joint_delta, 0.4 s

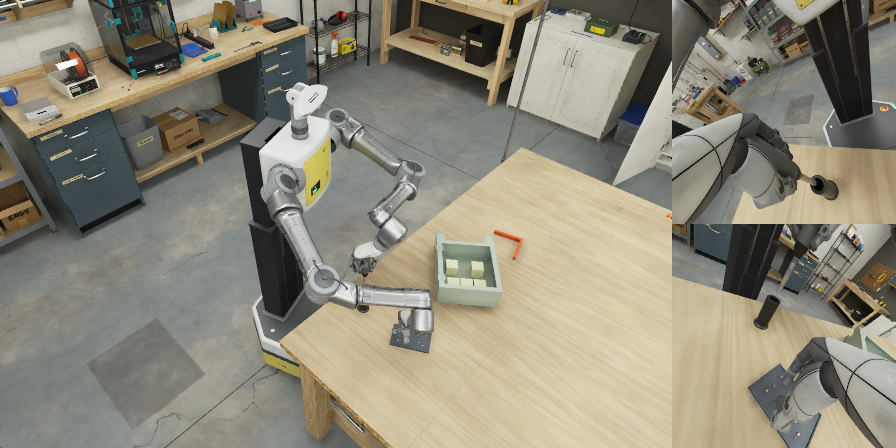R joints 54 51 -59 70 109 -86 -98, 622 -331 73, -1 -6 -100, -52 85 -5, 6, tips 17 34 122, 18 66 124, 7 47 80, -11 44 72. L joints 79 3 -64 87 104 -85 -64, 425 -229 237, 8 0 -100, 94 34 7, 22, tips 15 -31 133, 26 -69 135, 7 -69 134, -11 -46 61. Torso joints 770. Base. Camera 844 -1337 1554, -32 66 -68, 91 42 -1

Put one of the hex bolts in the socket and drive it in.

R475467495475500521445495t501509498i501492497m500500498r500500498 L498500498500499501499485t500464485i498516494m499515493r500501500 T503 B500500500
